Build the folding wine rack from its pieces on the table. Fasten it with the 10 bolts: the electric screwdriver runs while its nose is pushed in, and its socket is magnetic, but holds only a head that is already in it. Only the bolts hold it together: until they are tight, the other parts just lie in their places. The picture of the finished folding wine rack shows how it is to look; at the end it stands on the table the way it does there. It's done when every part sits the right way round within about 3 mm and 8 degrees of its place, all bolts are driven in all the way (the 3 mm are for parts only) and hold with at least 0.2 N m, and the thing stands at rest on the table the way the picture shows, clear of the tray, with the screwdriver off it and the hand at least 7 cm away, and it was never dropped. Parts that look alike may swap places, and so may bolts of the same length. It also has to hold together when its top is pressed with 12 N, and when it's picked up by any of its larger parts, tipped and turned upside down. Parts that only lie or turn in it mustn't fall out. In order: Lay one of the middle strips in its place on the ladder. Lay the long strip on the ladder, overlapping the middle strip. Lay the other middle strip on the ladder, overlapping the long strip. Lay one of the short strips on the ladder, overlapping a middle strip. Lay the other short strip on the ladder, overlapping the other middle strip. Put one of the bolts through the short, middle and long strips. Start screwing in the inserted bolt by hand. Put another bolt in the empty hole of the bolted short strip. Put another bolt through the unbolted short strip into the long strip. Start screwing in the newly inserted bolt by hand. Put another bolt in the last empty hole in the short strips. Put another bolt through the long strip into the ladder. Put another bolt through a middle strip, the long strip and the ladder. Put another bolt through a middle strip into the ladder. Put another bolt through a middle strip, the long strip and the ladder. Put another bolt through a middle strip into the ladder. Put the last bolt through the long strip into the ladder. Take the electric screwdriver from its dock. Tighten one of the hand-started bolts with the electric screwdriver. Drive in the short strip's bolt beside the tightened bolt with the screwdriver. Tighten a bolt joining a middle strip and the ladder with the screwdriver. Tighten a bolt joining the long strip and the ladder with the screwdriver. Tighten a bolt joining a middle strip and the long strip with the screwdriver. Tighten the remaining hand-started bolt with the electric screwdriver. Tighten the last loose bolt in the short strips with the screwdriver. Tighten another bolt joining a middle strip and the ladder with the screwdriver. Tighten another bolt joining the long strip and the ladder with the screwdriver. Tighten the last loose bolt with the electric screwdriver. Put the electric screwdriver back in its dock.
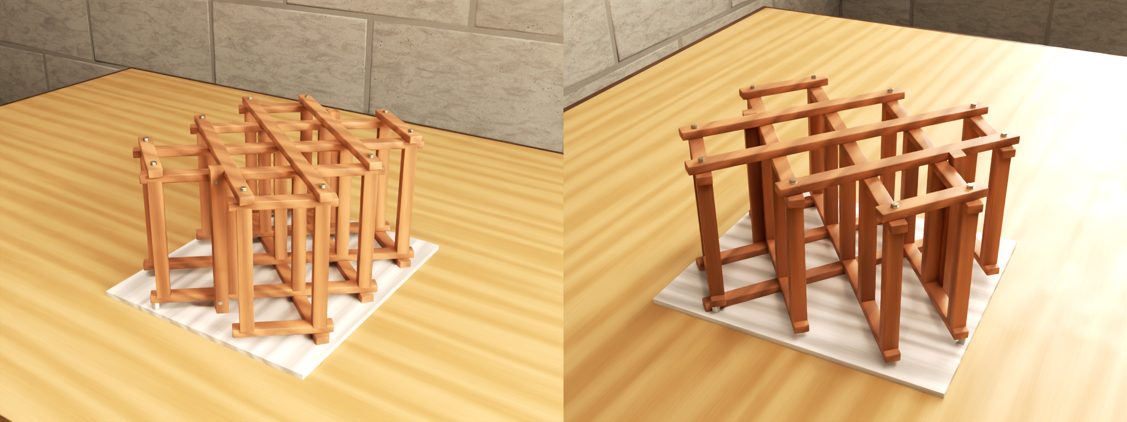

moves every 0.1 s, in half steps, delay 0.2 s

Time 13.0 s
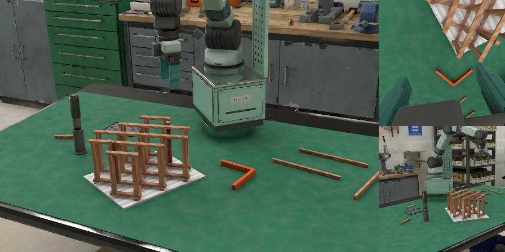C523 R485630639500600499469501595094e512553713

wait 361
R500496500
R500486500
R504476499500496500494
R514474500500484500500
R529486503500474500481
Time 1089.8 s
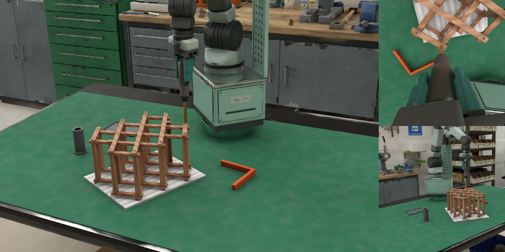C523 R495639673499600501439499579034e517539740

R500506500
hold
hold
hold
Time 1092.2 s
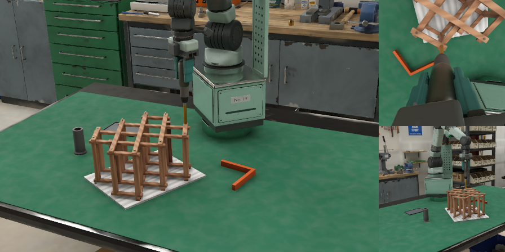C523 R494639674499600500439499579034e517539740

R500506500
hold
hold
hold
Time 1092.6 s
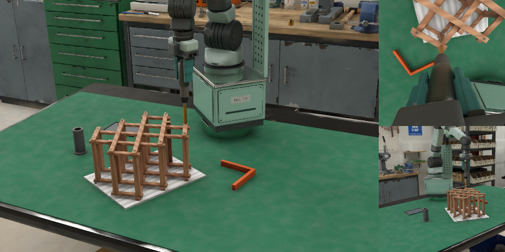C523 R494640674499600500439499579034e517539740

hold
hold
hold
R500506500
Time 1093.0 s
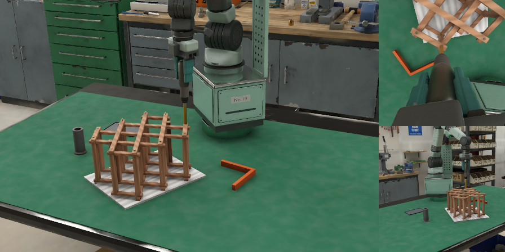C523 R494640674499600501439499579034e517539739

hold
hold
hold
hold
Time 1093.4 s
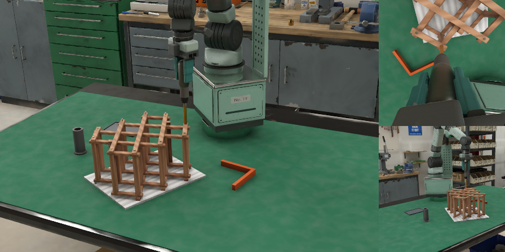C523 R494640673499600501439499579034e517539739

hold
hold
hold
Re490502502
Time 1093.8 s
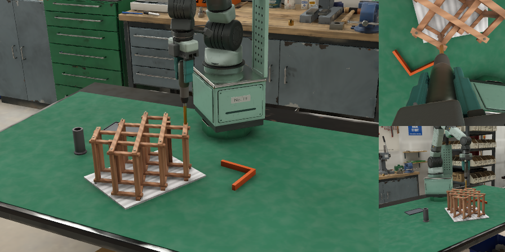C523 R494640673499600501439499579034e517539739

hold
R500506502
hold
hold
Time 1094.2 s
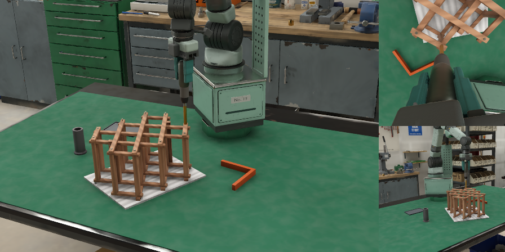C523 R494640674499600501439499579034e516539740

hold
hold
hold
hold
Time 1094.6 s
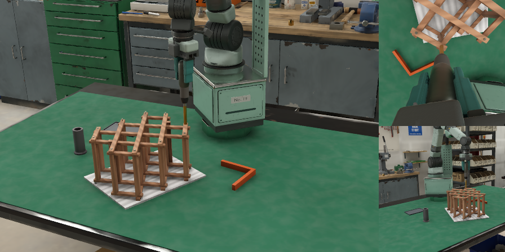C523 R494640674499600500438499579034e516539740

hold
hold
hold
hold
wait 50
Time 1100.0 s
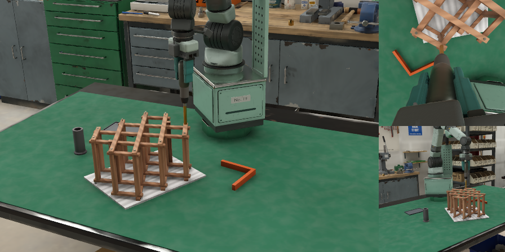C523 R494640674499600500439499579034e516539740

hold
hold
hold
hold
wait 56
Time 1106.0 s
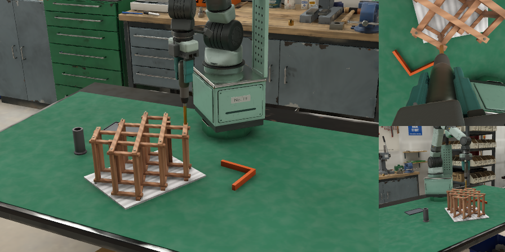C523 R494640674499600500439499579034e516539740

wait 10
R500502500
R500494500
R500476502
R499456506
R483450519
R459468544
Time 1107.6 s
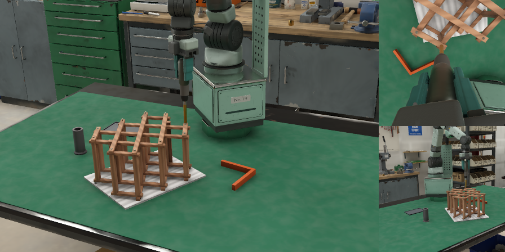C523 R494636674499600500439499579034e517538742

R440484565
R435494572498500498500
R441498567
R447500560
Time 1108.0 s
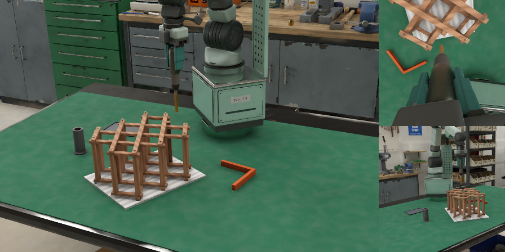C523 R484631685499600500438500579034e519536749

R463504543
R478508524
R493508509
hold
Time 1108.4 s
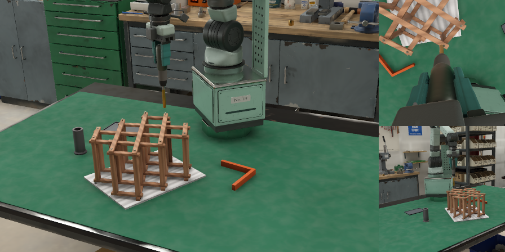C523 R476632695500600499439500579034e519536752

hold
hold
R500498500
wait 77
R500500500
R504506501
R507512505
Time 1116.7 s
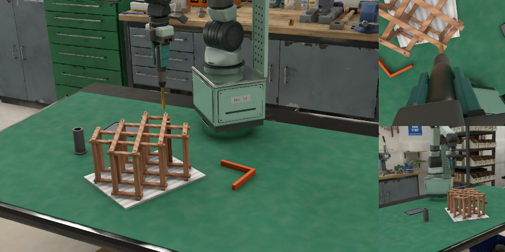C523 R476633695499600500439500579034e519536752

R507516505
R505514503
R502508502
hold
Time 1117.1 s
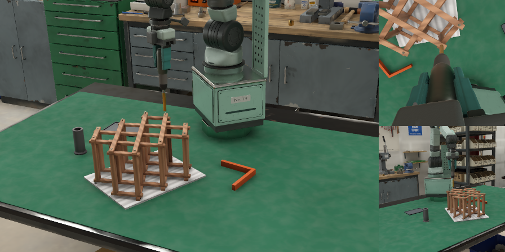C523 R477637696499600500439500579034e519536752

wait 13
R502498500
R504498499498500502500
R504498501
hold
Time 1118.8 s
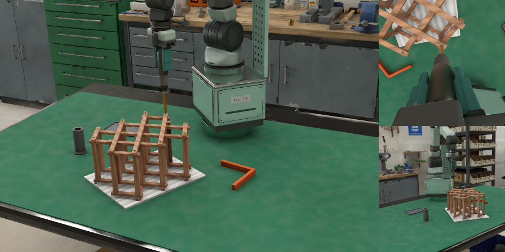C523 R477637696499600499439500579034e519536752

hold
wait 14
R500500500
R500504500
R500506500
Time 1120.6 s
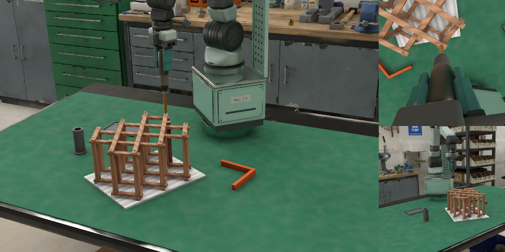C523 R477637696498600499439500579034e520536753

R500508500
R500508500
R500506498
R500508500
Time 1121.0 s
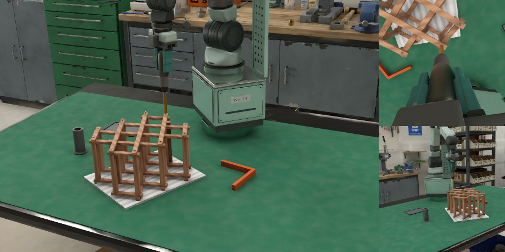C523 R477638696499600499439500579034e519536752

hold
R500506500
hold
hold
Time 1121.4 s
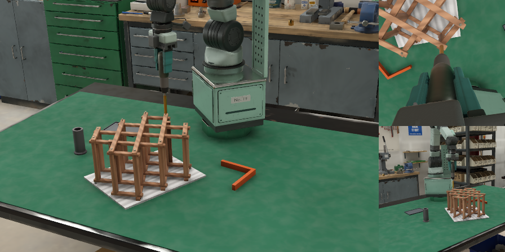C523 R477639696499600499439500579034e519536752

R500506500
hold
hold
hold
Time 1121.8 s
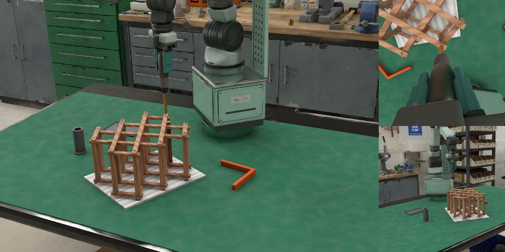C523 R477639696499600499439500579034e519536752

hold
R500506502
hold
hold
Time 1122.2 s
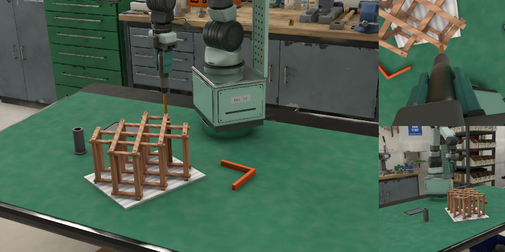C523 R477639696499600499438500579034e519536752

hold
R500506500
hold
hold
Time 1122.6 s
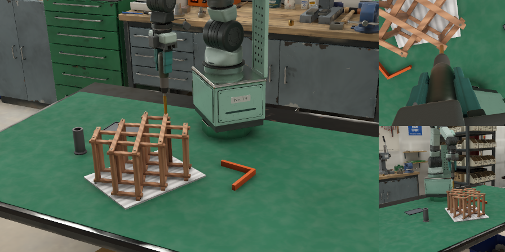C523 R477639696499600499438500579034e519536752

hold
hold
R500506500
hold
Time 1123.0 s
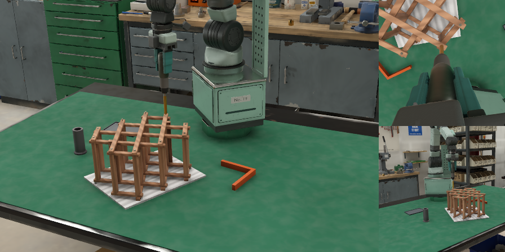C523 R477639696499600499439500579034e519536752

hold
hold
R500506500
hold
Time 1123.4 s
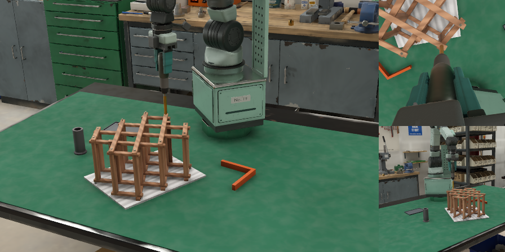C523 R477639696499600499439500579034e518536752

hold
R500506502
hold
hold
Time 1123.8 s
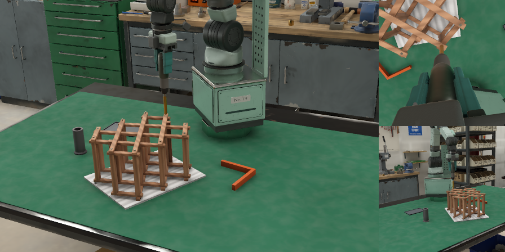C523 R477639696499600499438500579034e518536752

R500506500
hold
hold
hold
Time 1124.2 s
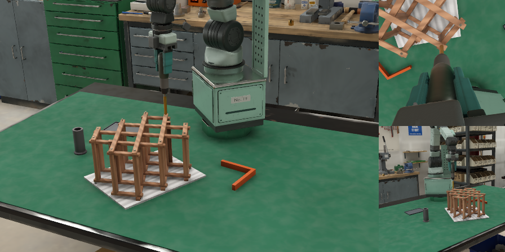C523 R477640696499600499439500579034e518536752

hold
R500506500
hold
hold
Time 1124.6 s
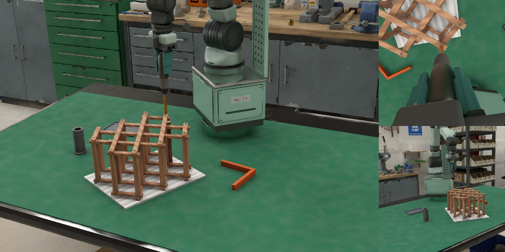C523 R477640696499600499439500579034e518536752

hold
R500506502
hold
R500506500
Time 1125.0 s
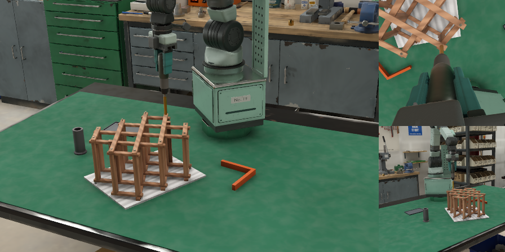C523 R477640696499600499438500579034e518536751

R500506500
hold
hold
hold
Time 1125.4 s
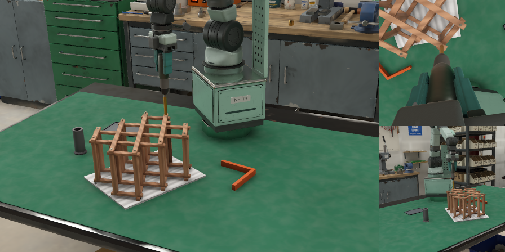C523 R477640696499600499439500579034e518536751

R500506500
hold
hold
R500506500
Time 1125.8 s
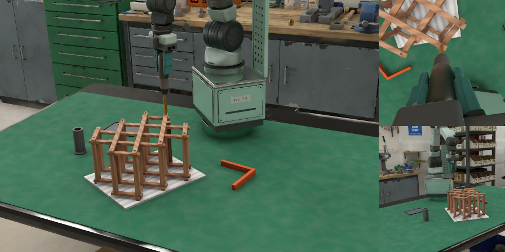C523 R477640696499600499439500579034e518536751

hold
hold
R500506502
hold
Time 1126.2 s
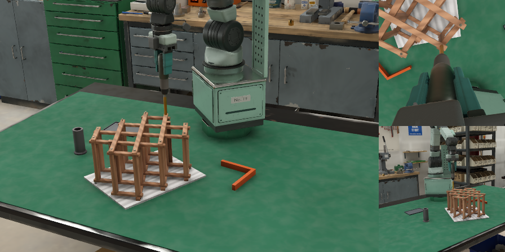C523 R477640696499600499439500579034e518536751

hold
R500506500
R500508500
hold
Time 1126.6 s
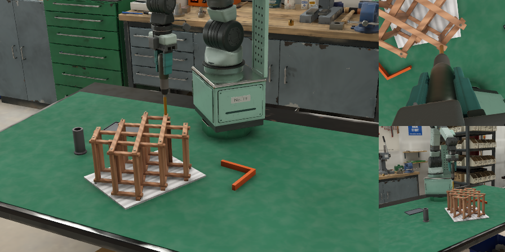C523 R477640696499600499438500578034e518536751

hold
hold
hold
hold
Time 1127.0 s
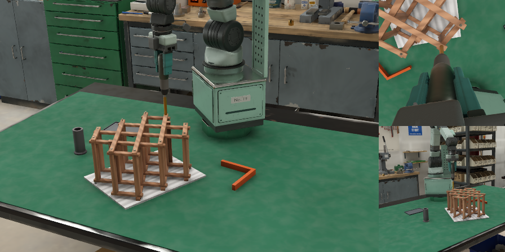C523 R477640696499600499438500579034e518536751

hold
hold
R500500500
R500492500
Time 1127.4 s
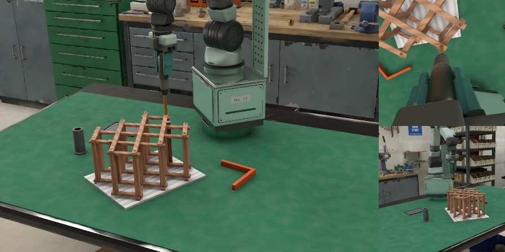C523 R477640696499600499438500579034e518536751

R498476500
R492456501
R468452503
R434472507
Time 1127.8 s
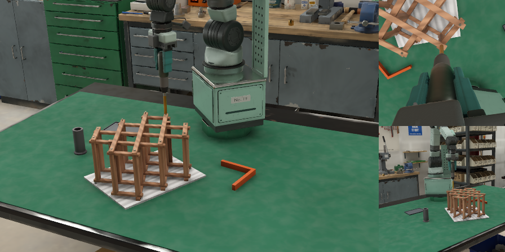C523 R477636696498600499438500579034e520536753

R417492510502500498500
R423500511
R443504508
R466508506
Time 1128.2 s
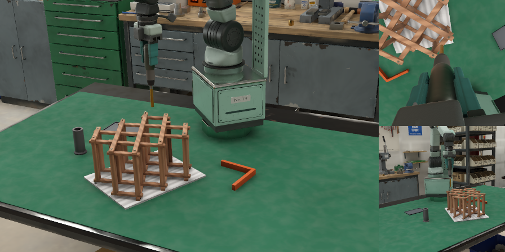C523 R462632698500600500439500579034e513537750

R486508502
hold
R500500500
hold
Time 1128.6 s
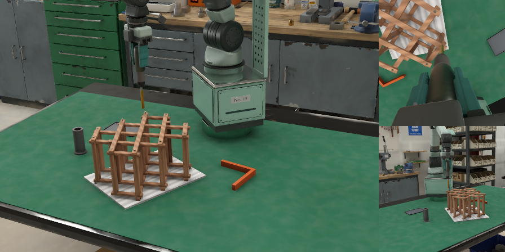C523 R458634699499600500439500579034e510538749

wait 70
R503502504
R507508505498500498500
R507510507
R507512505
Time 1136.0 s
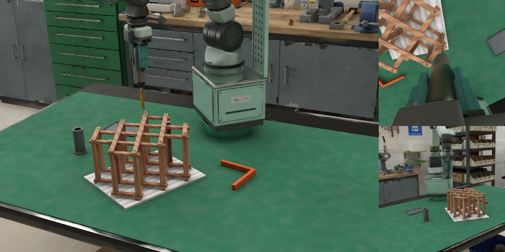C523 R458635699499600499439500579034e511538749

hold
hold
R500498502
hold
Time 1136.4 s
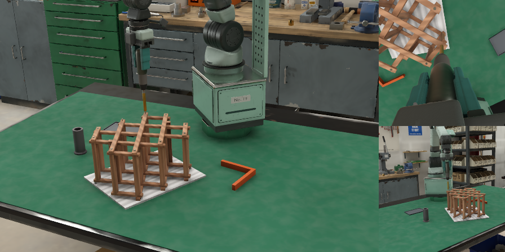C523 R459637700500600499439501579034e511538749

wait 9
R500500500
R500502500
R500504500
R500506500
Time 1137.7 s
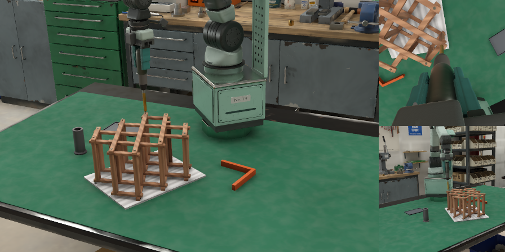C523 R459637700500600499439501579034e510538749

R500508500
R500510500
R500510500
R500508500
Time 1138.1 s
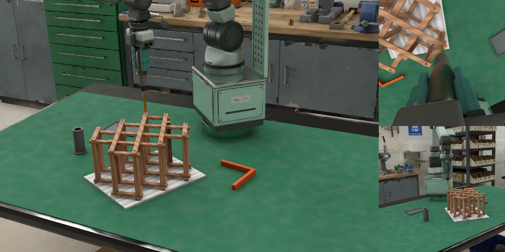C523 R459638700500600499439501579034e510538749

R500508500
hold
hold
hold
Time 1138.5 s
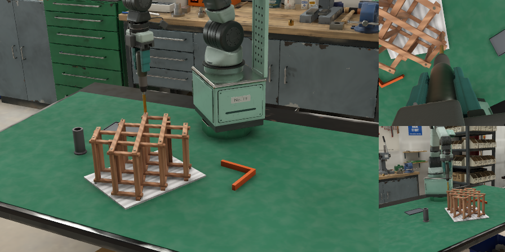C523 R459639700500600499439501579034e510538749

R500506500
hold
hold
hold
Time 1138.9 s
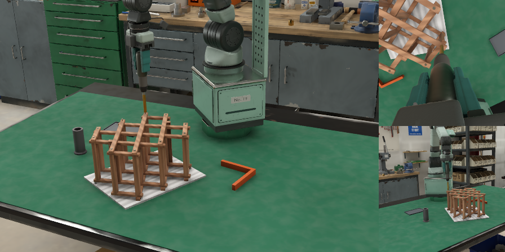C523 R459639700500600499439501579034e510538749

R498506500
hold
hold
R500506500
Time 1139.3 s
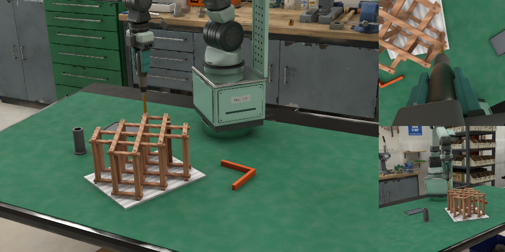C523 R459639700500600499438501579034e510538749

hold
R500506500
hold
hold
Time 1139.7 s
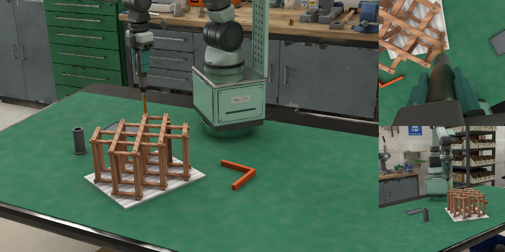C523 R459639700500600499439501579034e510538748

hold
R500506500
hold
hold
